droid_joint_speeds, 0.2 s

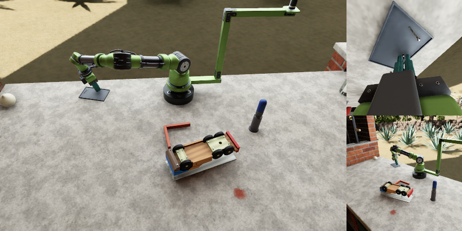R joints 58 68 -65 81 21 92 -93, -65 -456 782, -13 23 -97, -86 -51 -1, 8. Camera 1060 -115 1685, -70 6 -71, 7 100 1

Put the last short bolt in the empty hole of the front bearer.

[0.00, 0.01, 0.01, 0.00, 0.01, -0.01, 0.00, 0.90]
